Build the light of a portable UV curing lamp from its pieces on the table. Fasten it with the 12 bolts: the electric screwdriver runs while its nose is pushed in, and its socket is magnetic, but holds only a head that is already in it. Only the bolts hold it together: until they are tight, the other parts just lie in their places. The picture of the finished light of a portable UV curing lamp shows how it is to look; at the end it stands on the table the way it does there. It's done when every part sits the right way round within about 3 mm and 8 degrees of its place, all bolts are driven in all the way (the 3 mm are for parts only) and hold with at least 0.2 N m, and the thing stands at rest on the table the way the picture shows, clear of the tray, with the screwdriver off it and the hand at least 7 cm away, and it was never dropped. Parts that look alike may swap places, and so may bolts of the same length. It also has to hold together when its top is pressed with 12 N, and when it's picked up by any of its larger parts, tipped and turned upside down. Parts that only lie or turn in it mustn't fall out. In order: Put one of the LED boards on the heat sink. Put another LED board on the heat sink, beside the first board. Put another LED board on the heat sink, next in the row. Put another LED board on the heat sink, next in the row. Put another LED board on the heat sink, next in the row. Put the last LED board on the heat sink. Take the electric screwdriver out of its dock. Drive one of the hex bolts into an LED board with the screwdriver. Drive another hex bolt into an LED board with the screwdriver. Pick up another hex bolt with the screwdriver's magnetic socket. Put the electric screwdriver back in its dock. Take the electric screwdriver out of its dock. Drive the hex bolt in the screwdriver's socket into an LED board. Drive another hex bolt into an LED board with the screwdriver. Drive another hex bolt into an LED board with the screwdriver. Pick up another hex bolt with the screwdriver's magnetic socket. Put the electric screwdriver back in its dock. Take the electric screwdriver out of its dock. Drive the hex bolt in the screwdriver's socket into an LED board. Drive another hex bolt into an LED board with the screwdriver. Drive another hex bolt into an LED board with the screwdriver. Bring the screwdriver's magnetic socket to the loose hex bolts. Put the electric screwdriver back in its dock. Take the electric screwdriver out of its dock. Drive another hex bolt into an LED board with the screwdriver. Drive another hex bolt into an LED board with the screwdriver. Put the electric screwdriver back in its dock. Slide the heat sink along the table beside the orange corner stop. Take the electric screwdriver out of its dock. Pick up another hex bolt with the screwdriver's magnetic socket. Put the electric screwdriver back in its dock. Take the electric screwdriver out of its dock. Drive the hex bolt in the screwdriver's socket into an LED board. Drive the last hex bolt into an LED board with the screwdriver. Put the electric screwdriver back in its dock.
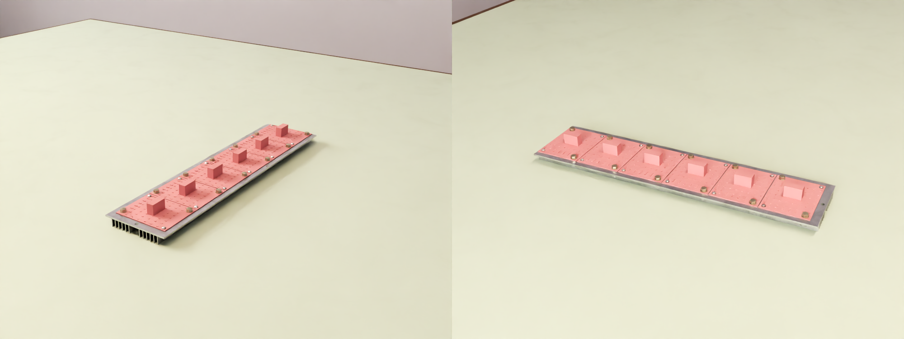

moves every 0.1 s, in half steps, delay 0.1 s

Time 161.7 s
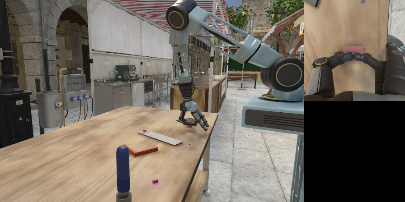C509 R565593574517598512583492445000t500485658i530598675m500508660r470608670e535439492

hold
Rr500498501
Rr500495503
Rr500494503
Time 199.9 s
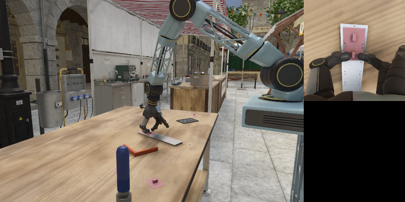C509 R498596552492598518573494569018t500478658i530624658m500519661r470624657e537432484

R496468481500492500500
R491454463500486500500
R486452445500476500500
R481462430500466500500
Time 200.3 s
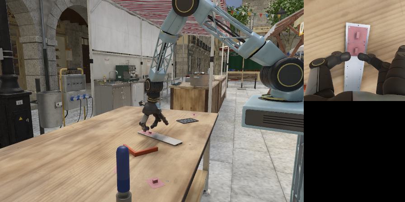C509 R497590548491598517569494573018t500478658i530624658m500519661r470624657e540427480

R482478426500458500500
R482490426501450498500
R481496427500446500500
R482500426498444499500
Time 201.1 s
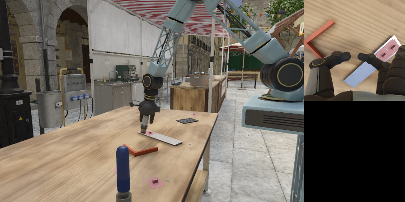C509 R489584515482598508503492600018t500478658i530624658m500519661r470624657e550416479

R480496425499444502500
R481498427500446500500
R481500430500446500500
R481502430497446501500
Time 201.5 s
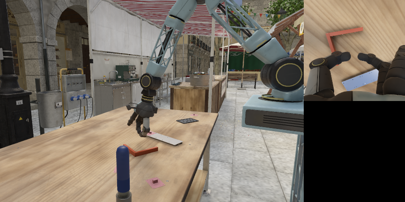C509 R484584499480598501462492592018t500478658i530624658m500519661r470624657e552415481

R481502430497446501500
R481502427497444501500
R478504424500444500500
R479502426500446500500
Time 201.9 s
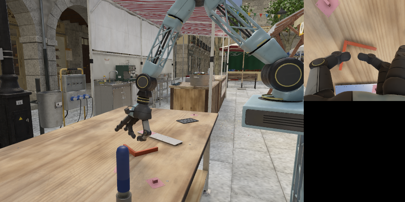C509 R480584483482598492427492568018t500478658i530624658m500519661r470624657e551417483

R480502425497446501500
R477502425497446501500
R477504425499448502500e479522491
R475506421499452502500
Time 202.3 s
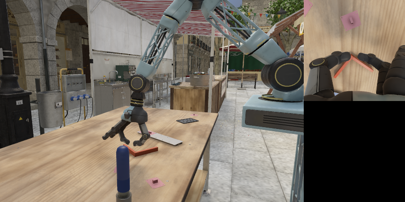C509 R476585467486598485406492533018t500478658i530624658m500519661r470624657e548420483

R478506431498460499500
R481506442498472499500
R485504457500482500500
R494504472
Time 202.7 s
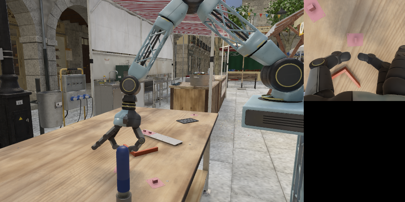C509 R471586452492598482400492504018t500478658i530624658m500519661r470624657e543425479

R498500489499498502500
hold
hold
hold
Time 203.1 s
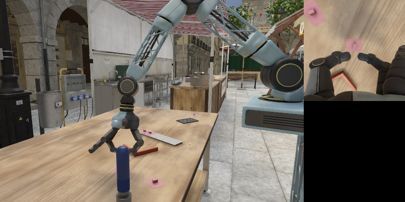C509 R470587448492598481400492500018t500478658i530624658m500519661r470624657e542425478

hold
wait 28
R501502498
R499504497
R499512494
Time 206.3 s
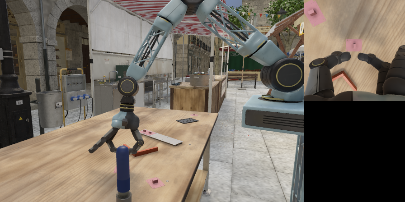C509 R470587448492598481400492500018t500478658i530624658m500519661r470624657e542425478

R496528488
R495542482500498500500
R494548484
R495542489
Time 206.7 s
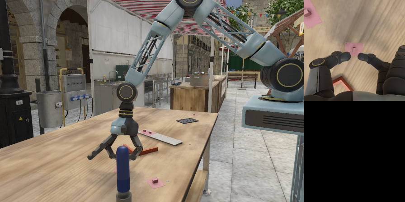C509 R469594445492598481400492499018t500478658i530624658m500519661r470624657e538430477

R499530494
R501518498
R500508500
hold
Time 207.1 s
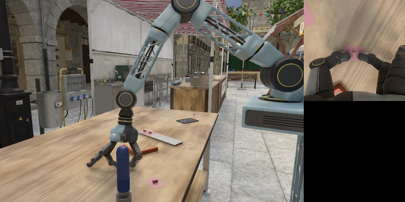C509 R469600444492598481400492499018t500478658i530624658m500519661r470624657e534435476

R500500500
R502500501t500503500m500497500
Rt500505500m500494500
Rt500505500
Rt500504500m500494500
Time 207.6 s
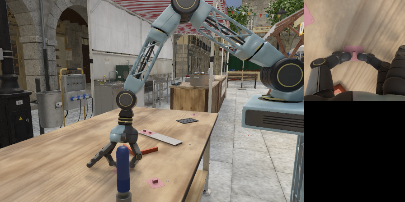C509 R469600444492598481400492499012t500481658i530624658m500516661r470624657e534435476

Rt500504500m500494500
Rt500504500m500494500
Rt500504499m500495499
Rt500500499m500498498
Rt500502497i500499501m500495496r500497502
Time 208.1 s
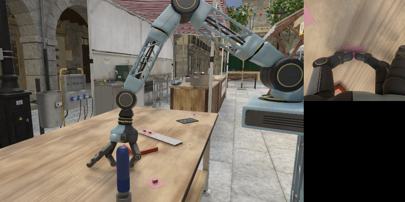C509 R469600444492598481400492499002t500485659i530624658m500510661r470624657e534435476

Rt500502498i500497503r500495504
Ri500495504m500495498r500493506
Rt500503499i500495504r500493505
R500498500i500495504m500494498r500492506
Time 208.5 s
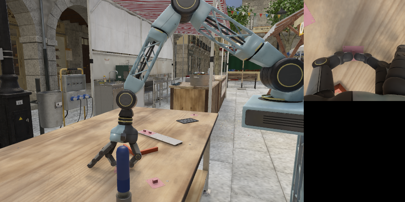C509 R469600444492598481400492499001t500485657i530620661m500509659r470619662e534435476

R501496498t500504498i500493505m500494497r500492506
R499488497t500505498i500492506m500493497r500492505
R499474497t500506497i500492505m500492496r500492505
R498468499i500492505r500492505
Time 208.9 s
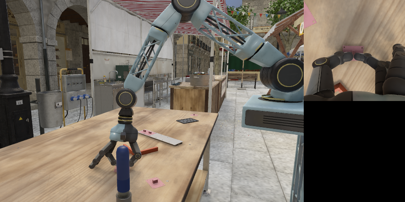C509 R469598444492598481400492499001t500485658i530612667m500509660r470609669e535434476

R500476500t500507496i500493504m500490494r500492505
R500488500i500492505r500492504
R500496500i500492504r500494503
Ri500493503r500496502
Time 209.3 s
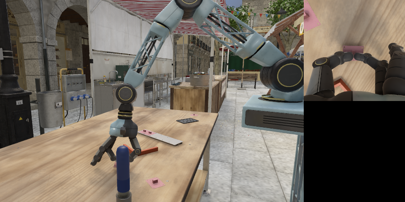C509 R469593444492598481400492499000t500485658i530603673m500509660r470599674e537431475

Ri500496502r500496502
Ri500496502
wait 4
Ri500499500
Rm500490495
hold
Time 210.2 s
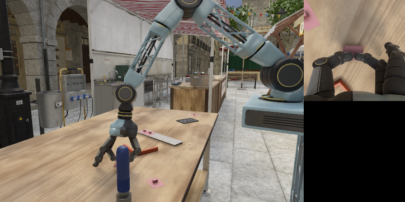C509 R469593444492598481400492499000t500485658i530595676m500509660r470595676e537431475

hold
hold
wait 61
R500498500
R502494501
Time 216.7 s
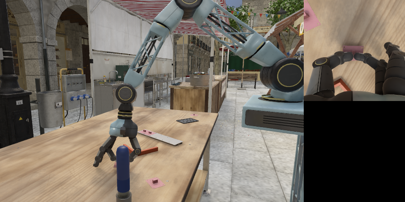C509 R469593444492598481400492499000t500485658i530594676m500509660r470595676e537431475

R504488505
R507480512500498500500
R511476531500496500500
R517474554500492500500
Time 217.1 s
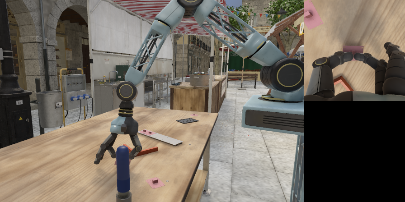C509 R470590445492598481400492498000t500485658i530594676m500509660r470595676e539429476

R527478575498488499500
R536484588498482499500
R539492597500478500500
R539498600501478498500
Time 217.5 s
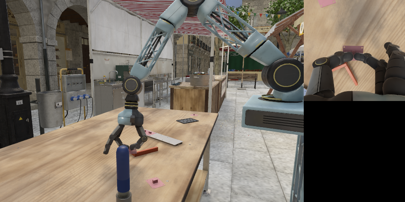C509 R476586462494598480401491487000t500485658i530594676m500509660r470595676e545425488

R537502601499478497500
R538502602499476497500
R537502601500476500500
R536502598500476500500
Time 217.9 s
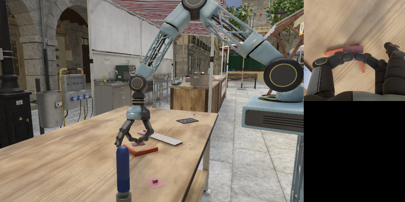C509 R484586484498598479405492470000t500485658i530594676m500509660r470595676e551425505

R533500599501476498500
R531498599501476498500
R532498600501476498500
R534500601501476498500
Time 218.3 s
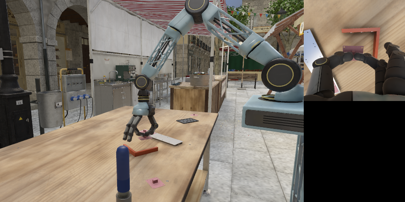C509 R491586505502598480412492453000t500485658i530594676m500509661r470595676e558426518

R536502602501476498500
R537502601501478498500
R534510597500480500500
R532524586500484500500
